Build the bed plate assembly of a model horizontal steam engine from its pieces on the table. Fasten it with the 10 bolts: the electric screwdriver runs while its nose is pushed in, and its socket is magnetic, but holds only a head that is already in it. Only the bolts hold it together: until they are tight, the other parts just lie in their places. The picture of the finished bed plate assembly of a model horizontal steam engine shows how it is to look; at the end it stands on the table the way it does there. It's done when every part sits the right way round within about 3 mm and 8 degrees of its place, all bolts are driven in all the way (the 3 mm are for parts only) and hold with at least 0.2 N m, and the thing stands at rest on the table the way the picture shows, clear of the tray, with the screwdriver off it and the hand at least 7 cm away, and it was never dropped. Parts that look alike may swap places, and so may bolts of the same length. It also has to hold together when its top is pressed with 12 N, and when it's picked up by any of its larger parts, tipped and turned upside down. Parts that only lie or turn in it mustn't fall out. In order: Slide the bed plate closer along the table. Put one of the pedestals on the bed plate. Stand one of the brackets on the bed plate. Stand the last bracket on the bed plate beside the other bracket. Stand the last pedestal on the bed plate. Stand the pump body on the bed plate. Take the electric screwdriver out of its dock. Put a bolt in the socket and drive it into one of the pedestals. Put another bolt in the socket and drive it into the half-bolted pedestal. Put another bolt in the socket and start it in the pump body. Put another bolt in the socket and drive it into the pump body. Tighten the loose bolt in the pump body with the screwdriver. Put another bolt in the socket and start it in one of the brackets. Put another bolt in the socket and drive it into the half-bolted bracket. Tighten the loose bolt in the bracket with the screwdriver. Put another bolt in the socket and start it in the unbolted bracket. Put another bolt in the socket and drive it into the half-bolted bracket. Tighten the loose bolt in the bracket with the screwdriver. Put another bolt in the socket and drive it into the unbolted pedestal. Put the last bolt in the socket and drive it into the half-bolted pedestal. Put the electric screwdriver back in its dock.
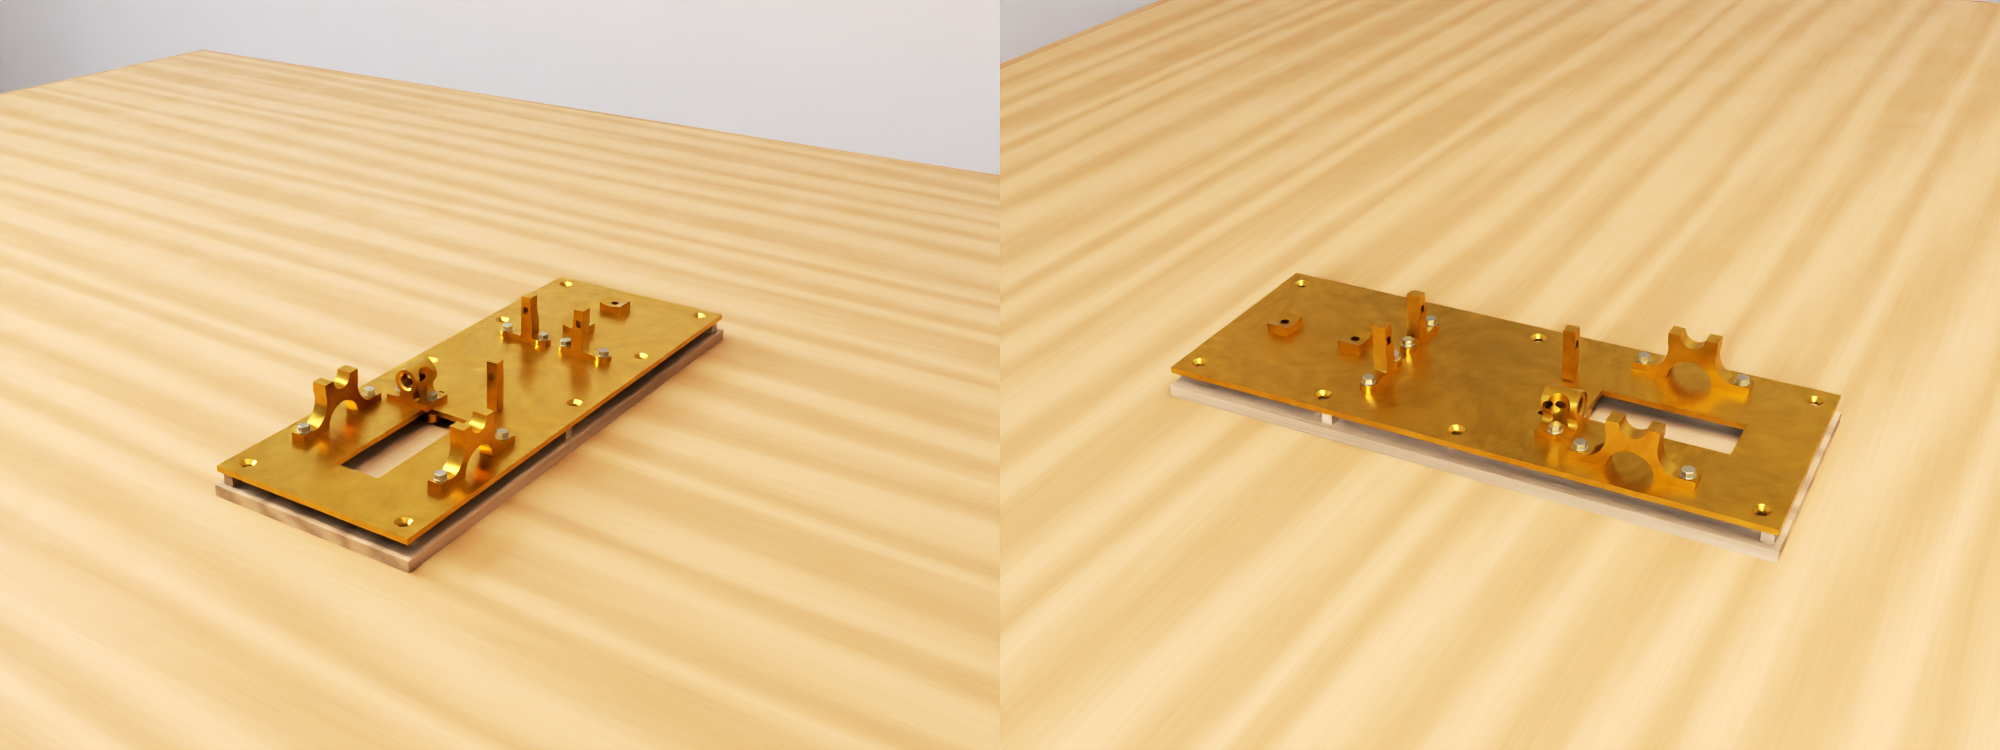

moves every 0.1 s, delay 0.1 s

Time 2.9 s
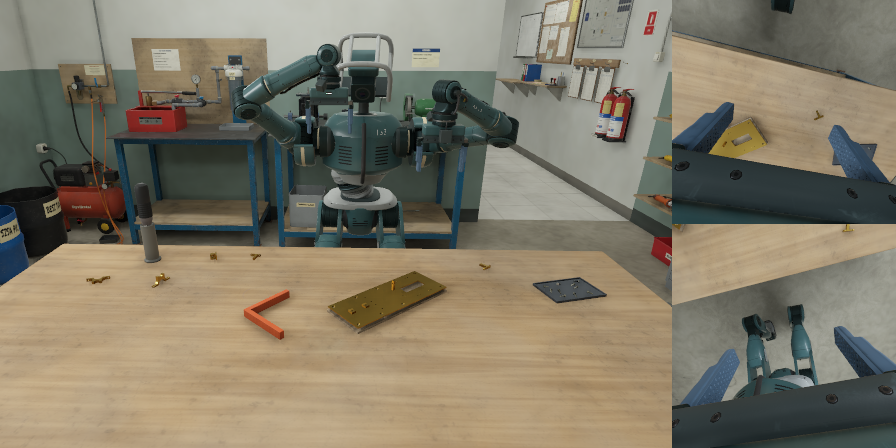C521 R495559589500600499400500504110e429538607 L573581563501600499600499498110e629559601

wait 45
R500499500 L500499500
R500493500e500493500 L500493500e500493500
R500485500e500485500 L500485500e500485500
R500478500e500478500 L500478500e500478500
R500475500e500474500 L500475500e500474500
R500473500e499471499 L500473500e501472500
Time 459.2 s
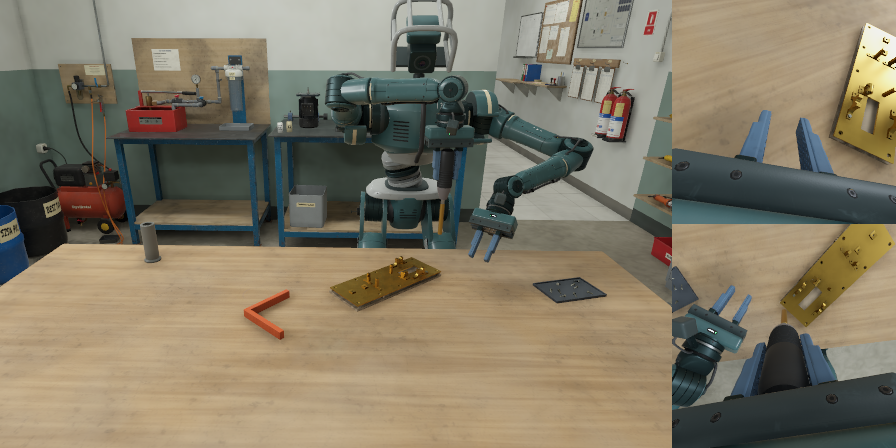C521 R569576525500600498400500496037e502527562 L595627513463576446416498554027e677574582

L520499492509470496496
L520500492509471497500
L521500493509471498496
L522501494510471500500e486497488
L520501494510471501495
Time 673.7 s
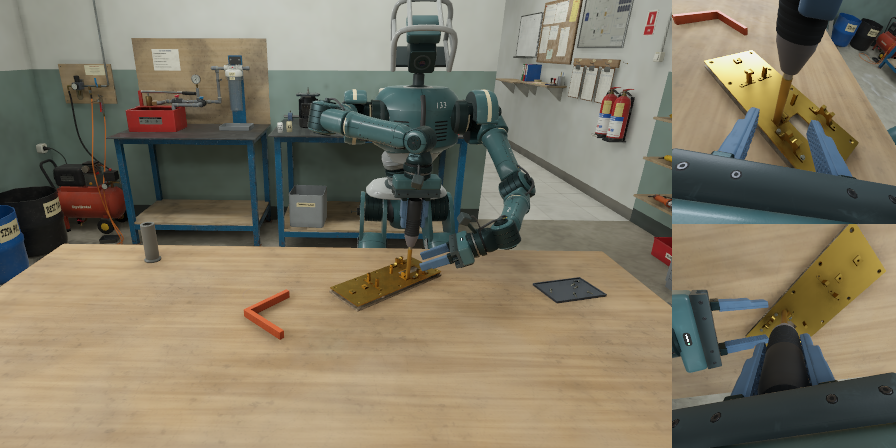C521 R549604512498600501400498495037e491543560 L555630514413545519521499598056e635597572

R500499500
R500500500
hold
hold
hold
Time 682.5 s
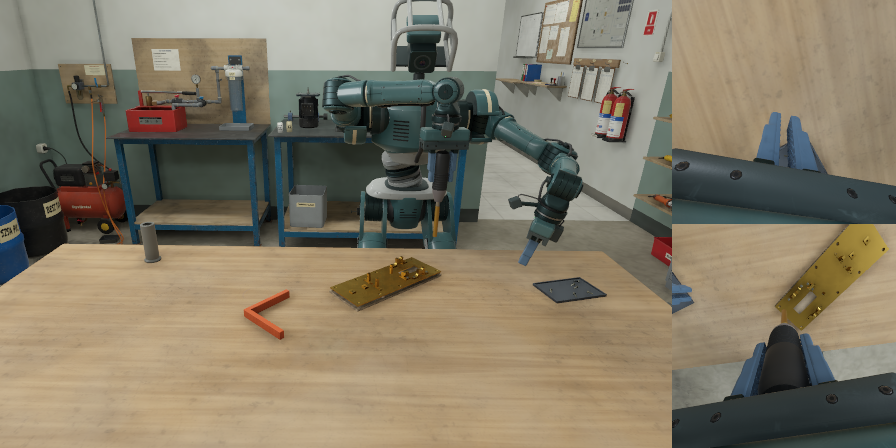C521 R567577523500600499400500496037e502529561 L624626505485599509549500587007e663572571

R504499502 L556509494489507482500
R501499501 L555510495488507482500e523501516
Re499497501 L554513495488507483500
L550514495489506485500
L540513495491505488500
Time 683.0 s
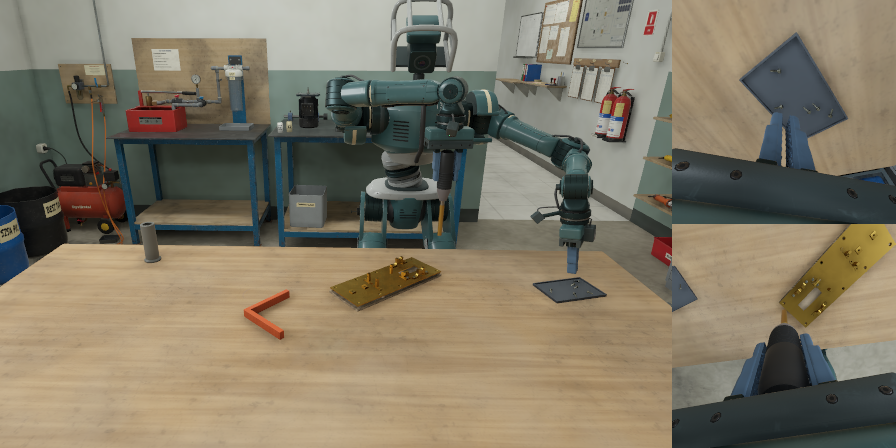C521 R569577524500600499400500496037e502528561 L652631502516598489560499580007e673571578

L526515496494503491500
L512515496497501496500
L504511498
L500505500499500500500
hold
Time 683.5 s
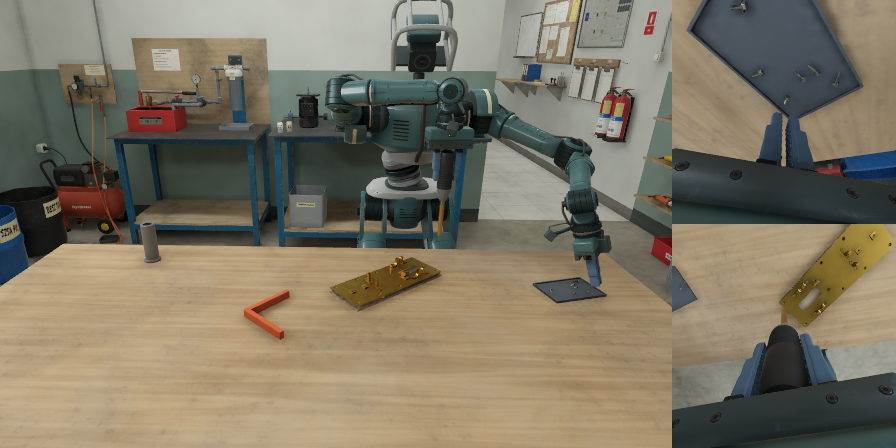C521 R569577524500600499400500496037e502528561 L665639500528594478563499577007e676573582

hold
L500499500
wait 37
L500501500
L500506500500501500500
L500510500
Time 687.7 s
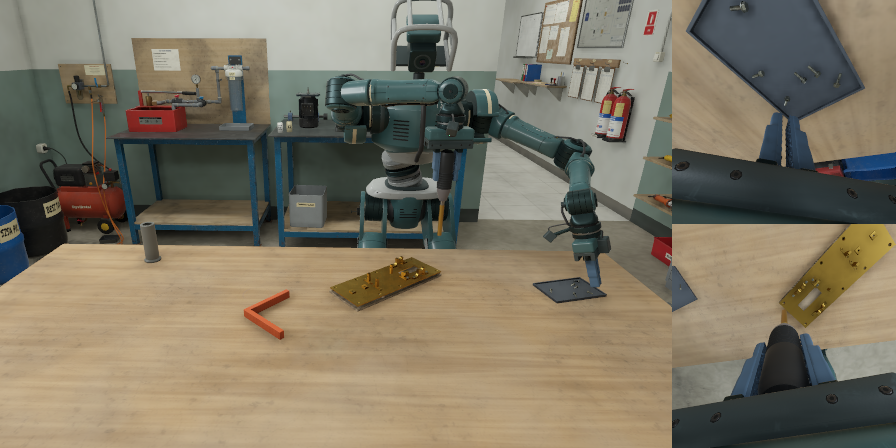C521 R569577524500600499400500496037e502528561 L665639500528593478563500577007e677573582

L500511499500501500500
L500510499
L500507500
L499505501501500500500
L497502503502500502500
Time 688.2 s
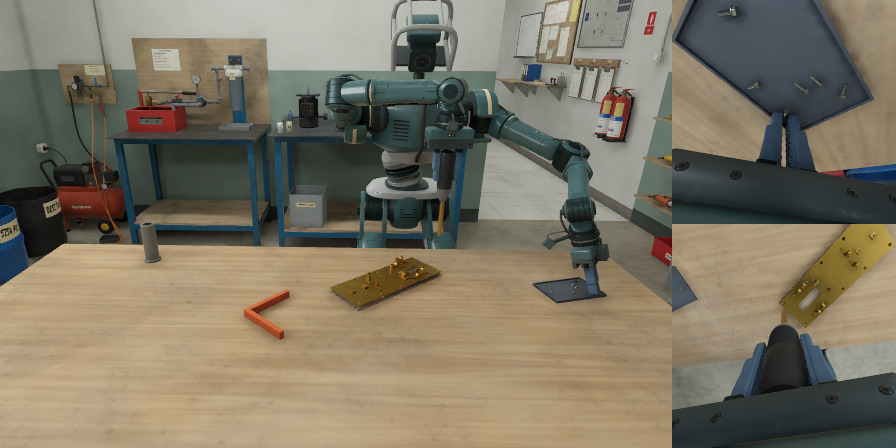C521 R569577524500600499400500496037e502528561 L664644500527594478565499576007e675576581

L496501504503500504500
L495501504505500507500
L495501504508500509500
L495501504509501510500
L496501503509500510500
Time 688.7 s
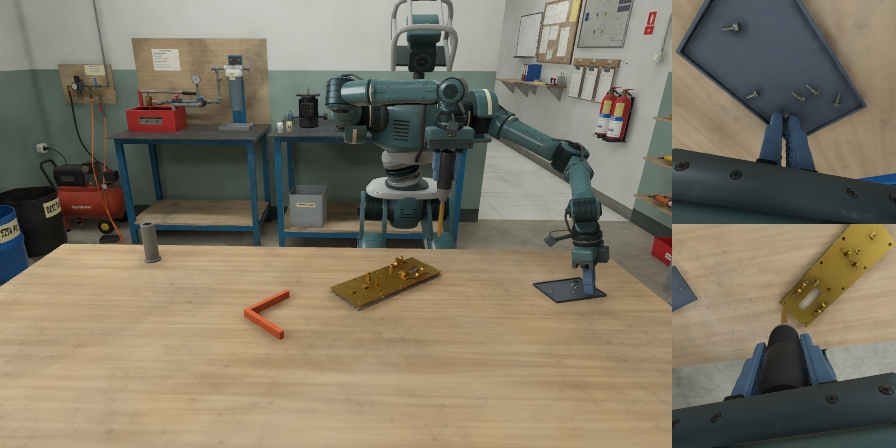C521 R569577524500600499400500496037e502528561 L662645501516598487565499576007e673576580

L498501502509500510500
L499502501508500509500
L500501500504500506500
L500501500501500502500
hold
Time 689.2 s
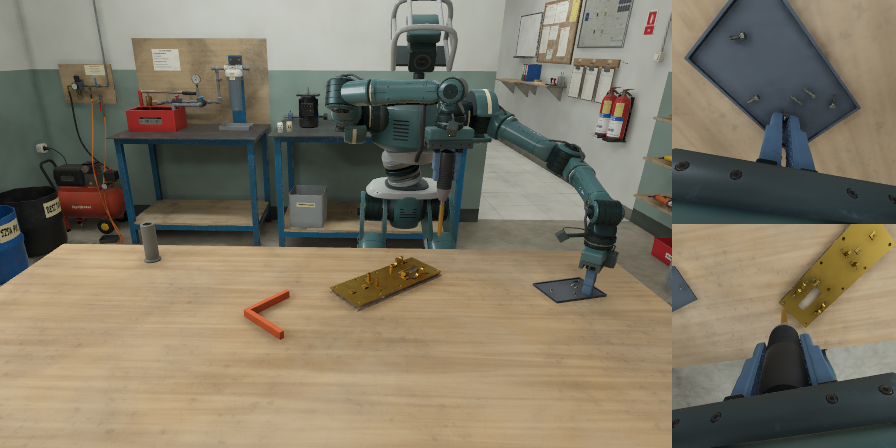C521 R569577524500600499400500496037e502528562 L661645502501600500565499576007e669576576

L500501500500500499497
hold
L500501500500500500500
hold
hold
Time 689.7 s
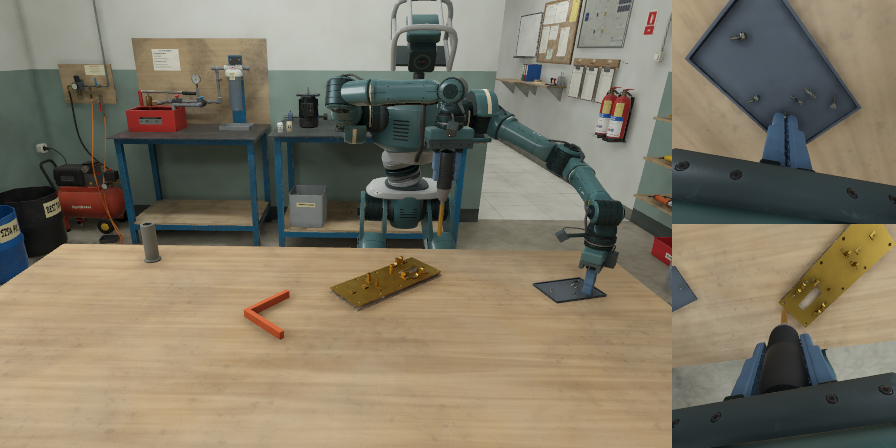C521 R569577524500600499400500496037e502528561 L661645502502600500565499576002e669576576

L500500500500500500497
hold
hold
hold
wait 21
L500494500
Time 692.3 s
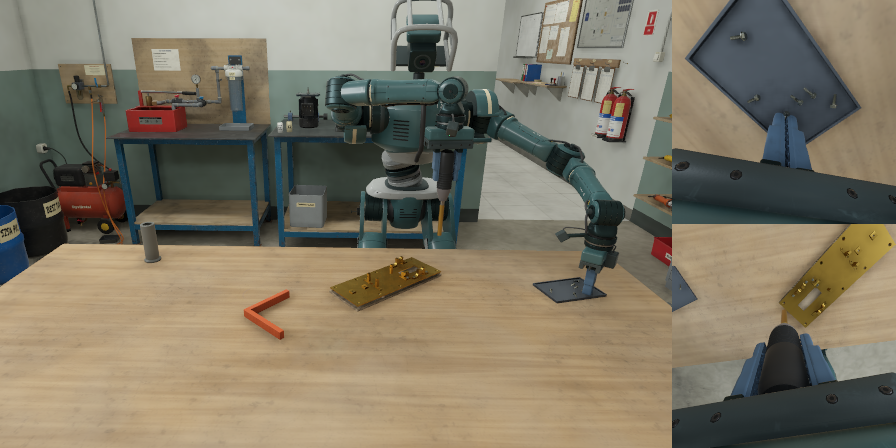C521 R569577524500600499400500496037e502528561 L661645502502600500565499576002e669576576

L500485499
L493476501502499503500
L481471505505497506500
L471468509508495510500
L465465510510494513500
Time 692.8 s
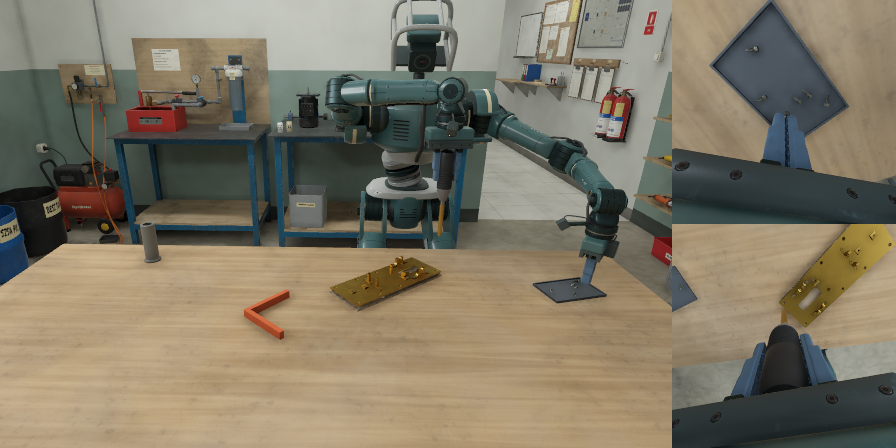C521 R569577524500600499400500496037e502528561 L656634503495600504563499578002e670571575

L459468512512494516500
L452473514513493518500
L449481514513492520500
L447488513513491522500
L447494512513491522500
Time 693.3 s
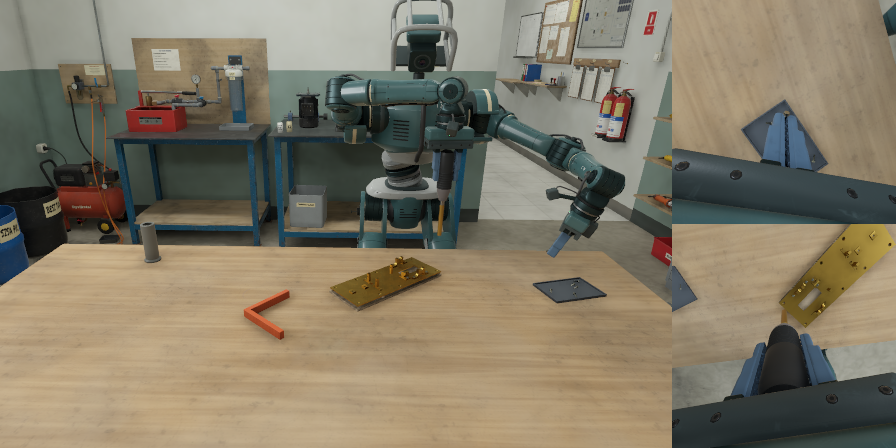C521 R569577524500600499400500496037e502528561 L631620510462589523552500586002e665572572

L448497511512491522500
L449499512511491523500
L447501514510491523500
L447503514509492523500
L448503513508492523500
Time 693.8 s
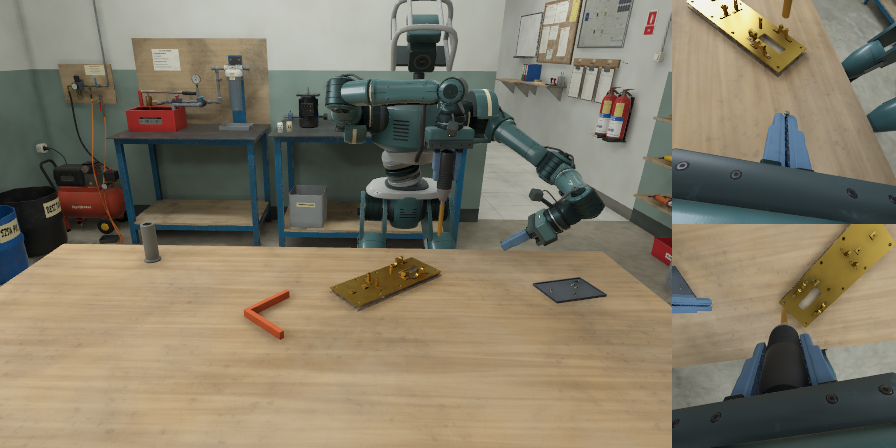C521 R569577524500600499400500496037e502528561 L602620517425559530536499593002e660586575

L449504512507491523500
L450504512506491522500
L456503511504493518500
L464502510503495513500
L473501507502497508500
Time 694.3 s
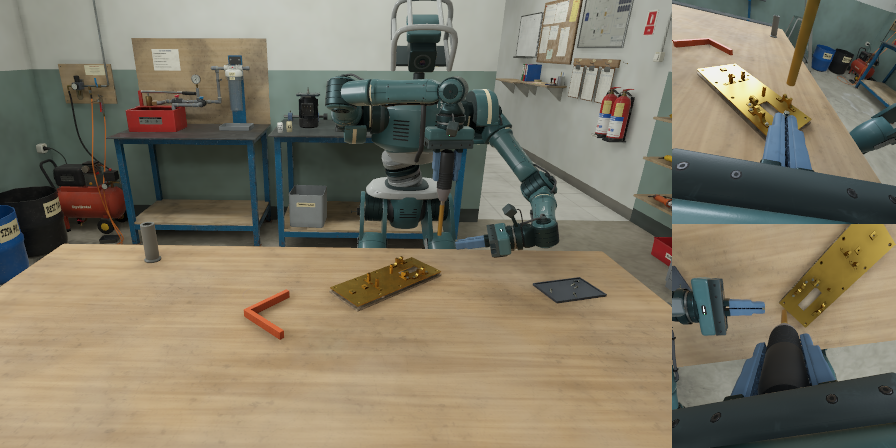C521 R569577524500600499400500496037e502528561 L575622524405522522523500597002e653602583

L481499505
L489499503
L496500502
L499500501
hold
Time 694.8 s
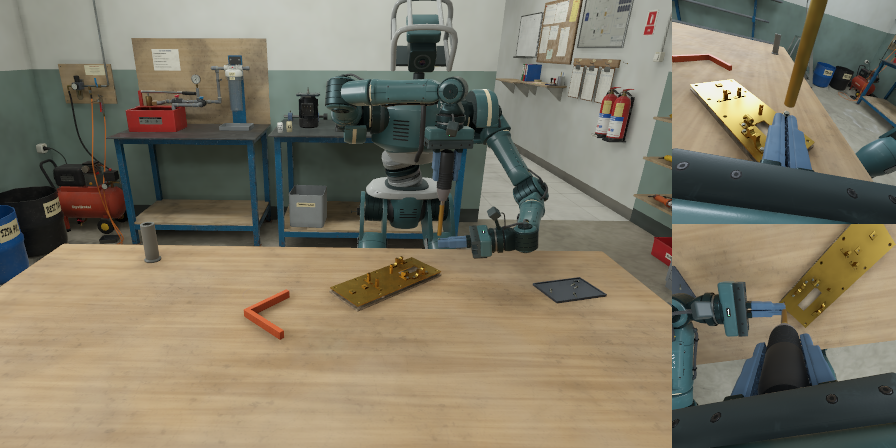C521 R569577524500600499400500496037e502528561 L568621526404517521521500598002e651604584

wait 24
L500499500
L500496499
L499493499
L499494500
L499495501
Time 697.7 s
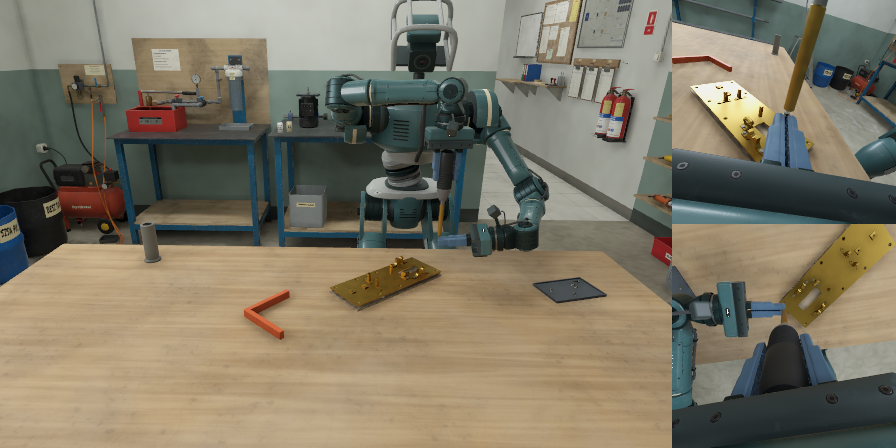C521 R569577524500600499400500496037e502528561 L567619525404517521521500598002e651603583

L500495501
L500494500
L499493500500500503500
L499493500501500505500
L499494500501500507500
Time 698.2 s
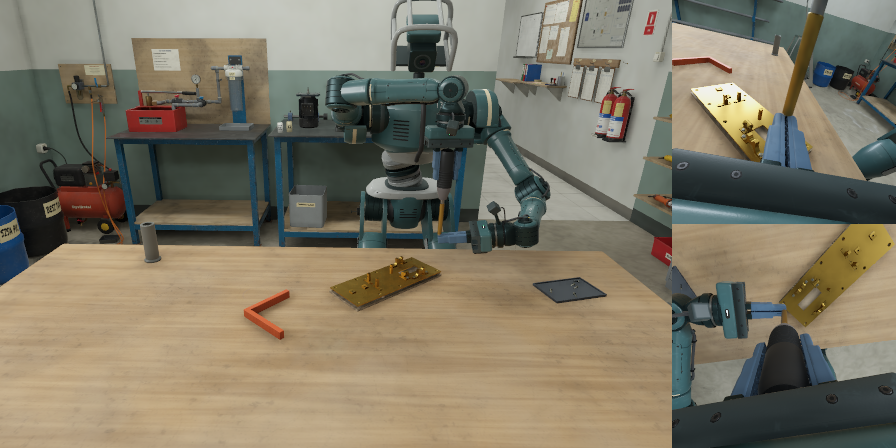C521 R569576524500600499400500496037e503527562 L567618526404516521521500598002e651603583

L499495499501500509500
L499497500502500510500
L499498500502500509500
L500497500501500506500
hold
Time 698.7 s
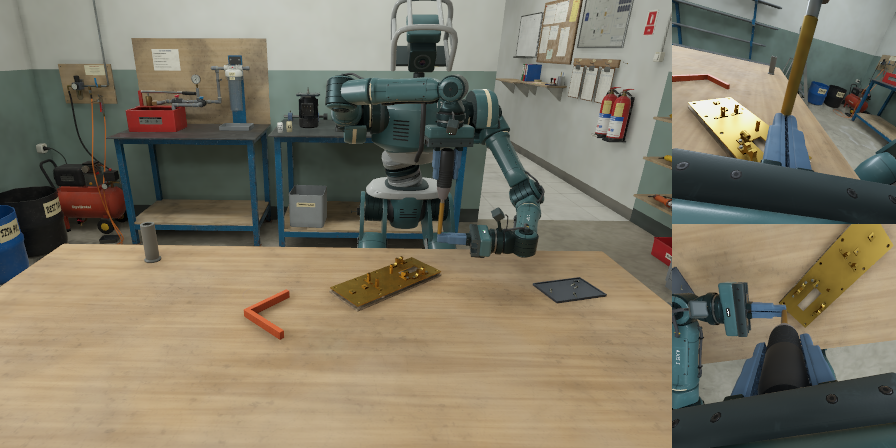C521 R569576524500600499400500496037e503527562 L567617526402501521521500598001e647606584

R500504501 L499499500500500498500
R500503501 L499499500499500495500
R501502500500500499500 L500500499499500495500
L501501499499500496500
R501502501 L501503500499500497500
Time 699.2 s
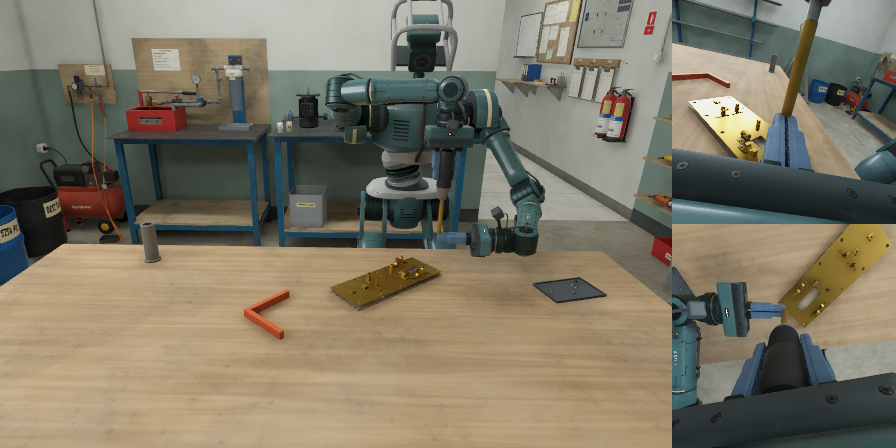C521 R569576524500600498400500496037e503527562 L567617525403507521521500598002e649605584

L500503500
L500502500
hold
hold
hold
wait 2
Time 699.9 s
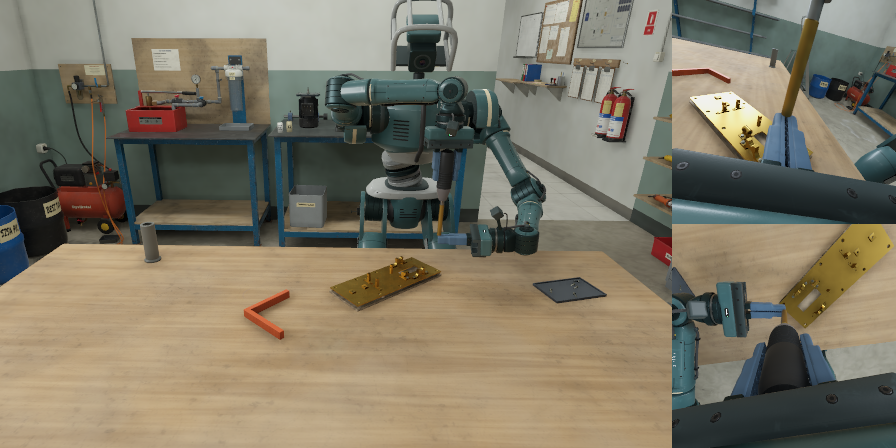C521 R569577524500600498400500496037e502528562 L567618525403508521521500598002e649605584

hold
hold
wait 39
L500501500500500500514
L500501500500500500510
hold
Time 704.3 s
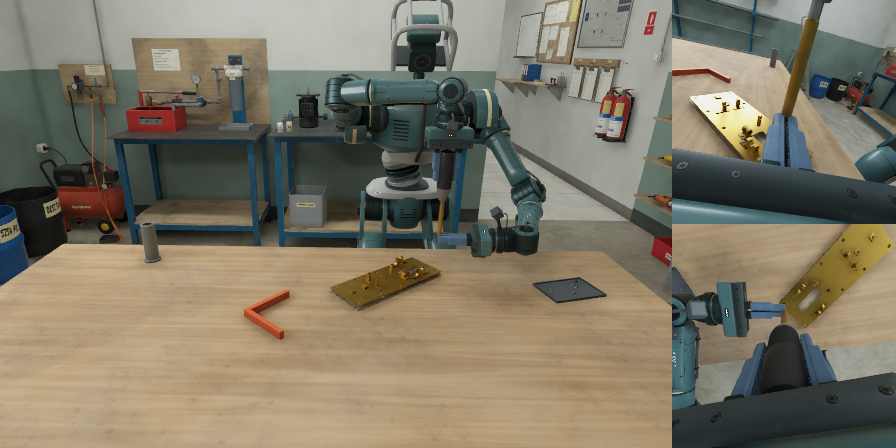C521 R569577525500600499400500496037e502528562 L567618525403508521521500598012e649605584

hold
hold
R498493499
R495486498
R485486491
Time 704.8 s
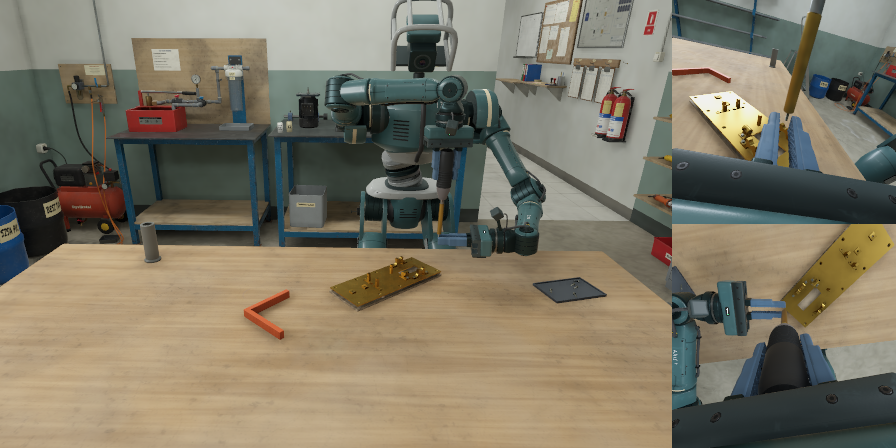C521 R569576524500600499400500496037e502528562 L567618525403508521521500598012e649605584

R471492482 L500500500500500500509
R461499475 L493503496500498498500
R457502473 L485506491499495495524
R456501472 L476508484499492492500
R457498472 L469510478499490489527
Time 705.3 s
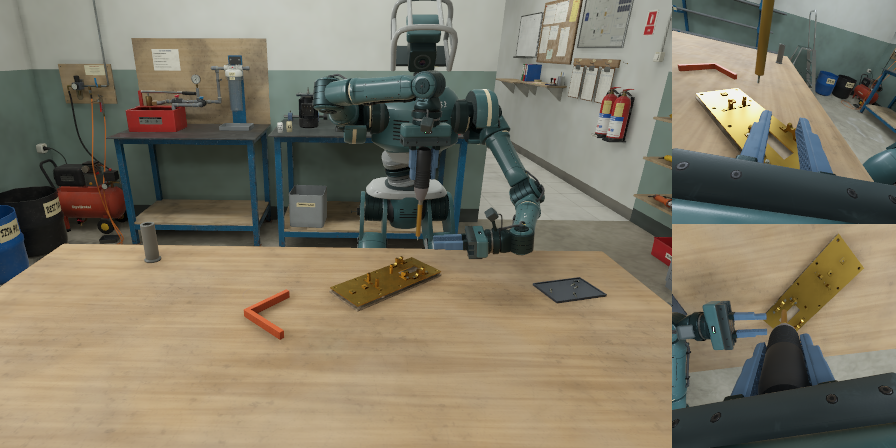C521 R548574511501600499400501496037e492529563 L561621521402515515515500599036e646604582

R457498474499500500500 L462513473499488486500
R459499476 L457515470499486485500
R469506482 L460514473499487486500
R483515490 L467511478500489488500
R493520497 L476509483501491491500
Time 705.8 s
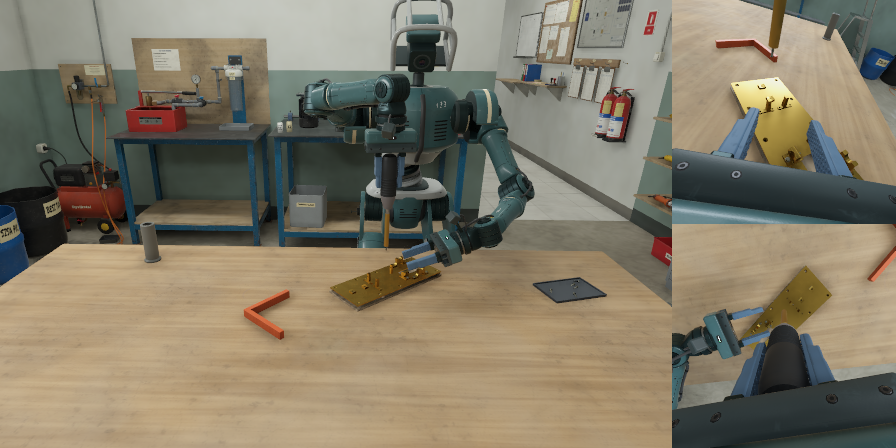C521 R529577500501600498400501496037e487533563 L541628507408539493493500600057e633598574

R498519500 L484506489501494494500
R501518500e498505500 L491503494500496496500
R501518500
R501518499 L500500499
R499518499
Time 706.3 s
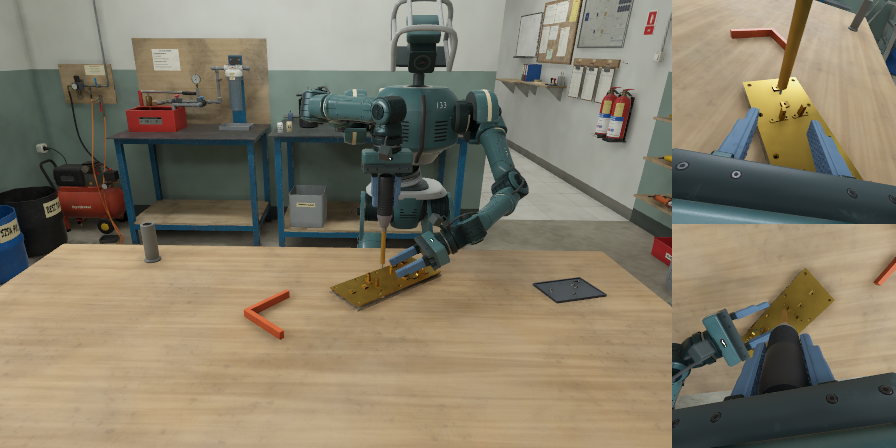C521 R529588499500600498400500496037e485537563 L536630504412545488486500599057e629596571

R500519499
R500519499
R501517500
R501514501
R500508501
